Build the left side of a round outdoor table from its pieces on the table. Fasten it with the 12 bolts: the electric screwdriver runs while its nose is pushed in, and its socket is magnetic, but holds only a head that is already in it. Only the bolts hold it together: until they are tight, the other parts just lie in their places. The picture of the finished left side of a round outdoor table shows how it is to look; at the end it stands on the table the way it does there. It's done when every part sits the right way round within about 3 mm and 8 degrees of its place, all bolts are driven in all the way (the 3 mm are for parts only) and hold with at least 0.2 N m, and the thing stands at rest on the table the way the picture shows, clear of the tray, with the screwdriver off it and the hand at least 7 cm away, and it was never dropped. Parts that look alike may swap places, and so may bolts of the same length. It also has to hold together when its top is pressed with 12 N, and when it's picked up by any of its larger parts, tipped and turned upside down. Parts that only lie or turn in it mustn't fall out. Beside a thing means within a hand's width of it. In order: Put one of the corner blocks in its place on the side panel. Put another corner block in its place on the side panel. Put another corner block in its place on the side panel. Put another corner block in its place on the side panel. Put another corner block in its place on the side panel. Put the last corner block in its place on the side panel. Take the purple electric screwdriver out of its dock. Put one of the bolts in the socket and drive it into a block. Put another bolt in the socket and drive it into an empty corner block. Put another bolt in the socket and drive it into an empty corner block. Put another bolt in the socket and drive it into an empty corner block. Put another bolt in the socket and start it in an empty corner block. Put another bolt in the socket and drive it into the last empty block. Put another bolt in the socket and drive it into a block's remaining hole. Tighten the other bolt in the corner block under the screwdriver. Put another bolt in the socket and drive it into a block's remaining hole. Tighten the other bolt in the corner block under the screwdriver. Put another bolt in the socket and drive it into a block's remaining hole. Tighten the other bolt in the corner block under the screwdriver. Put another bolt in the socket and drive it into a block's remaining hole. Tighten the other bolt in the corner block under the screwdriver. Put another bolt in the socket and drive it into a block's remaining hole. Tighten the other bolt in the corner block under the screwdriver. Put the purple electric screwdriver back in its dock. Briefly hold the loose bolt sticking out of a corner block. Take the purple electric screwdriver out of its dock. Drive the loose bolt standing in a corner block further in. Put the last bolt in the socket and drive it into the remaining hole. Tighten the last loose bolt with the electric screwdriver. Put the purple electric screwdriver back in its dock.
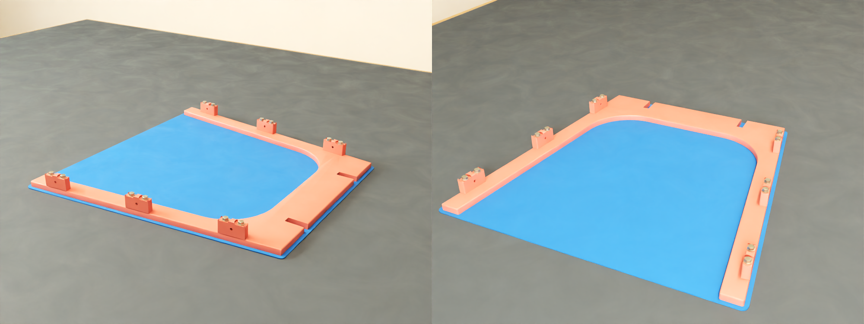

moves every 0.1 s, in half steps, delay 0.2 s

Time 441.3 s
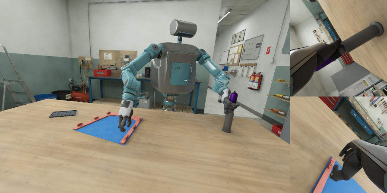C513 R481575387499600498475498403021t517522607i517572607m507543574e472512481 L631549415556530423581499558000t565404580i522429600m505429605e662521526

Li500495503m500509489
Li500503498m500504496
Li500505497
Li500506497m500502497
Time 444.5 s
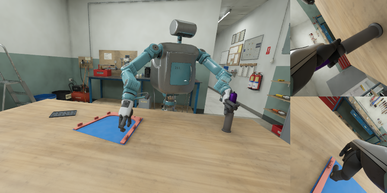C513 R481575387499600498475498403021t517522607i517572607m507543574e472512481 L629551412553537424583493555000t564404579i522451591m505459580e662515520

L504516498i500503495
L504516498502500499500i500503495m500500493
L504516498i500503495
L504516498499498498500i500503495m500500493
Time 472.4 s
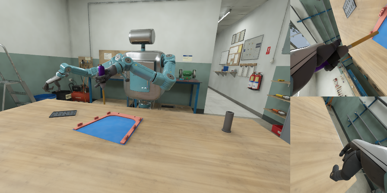C513 R317562505498600499414498449020t517522607i517571608m507543574e373527582 L440525417486540410598494482000t565404579i521466581m505470567e537525463

R540512462500504500500t500508500i501489500
R552516451500506500500t500505499i501494499
R565518440502508499500t500504500
R572516435501508497500t500496499i500498499
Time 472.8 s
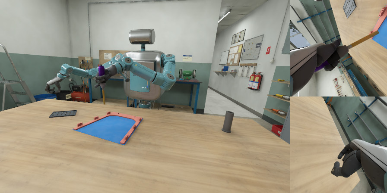C513 R325565497498600499413498451002t517534607i518558608m507543574e375530577 L440525417486540410598493482000t565404579i521466581m505470567e537525463

R572512431499506498500t500496499i500496499m500500498
R572512431500506500500t500499498i501494498m500500497
R575516432502508499500t501502498i501495498m500500497
R577518431502508499500t501503499m500500497
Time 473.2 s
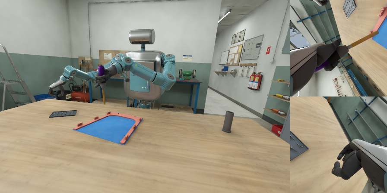C513 R340568483499600499410499456002t517532606i519555607m507543573e380536564 L440525417486540409598493482000t565404579i521466581m505470567e537525463

R574520430499508498500t500503499m500500497
R567518435499506498500m500500497
R559514445500506500500t499502502i499505503m499499503
R549510457500504500500m499500505
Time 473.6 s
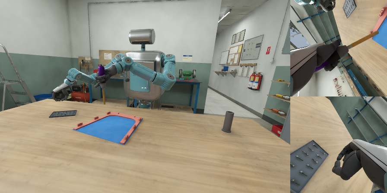C513 R356572468500600500408500461000t518536604i520552605m507543569e389539549 L440525417486540410598493482000t565404579i521466581m505470567e537525463

R535508469500504500500i499505502
R521504482
hold
hold
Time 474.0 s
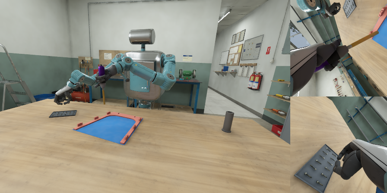C513 R364573461500600500407500464000t517537606i519557608m506543574e394539542 L440525417486540410598494482000t565404579i521466581m505470567e537525463

R500500500
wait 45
R501502502499500498500
R504506505495498498500
R510514509488498497500
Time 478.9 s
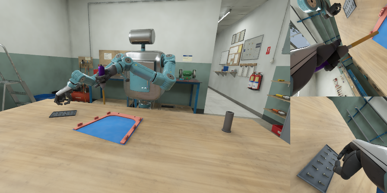C513 R364574461500600500407500464000t517537606i519557608m506543574e394539542 L440525417486540410598494482000t565404579i521466581m505470567e537525463

R517526514482498493500
R521534517476496491500
R522540519474496490500e501532565
R522540519474496492500
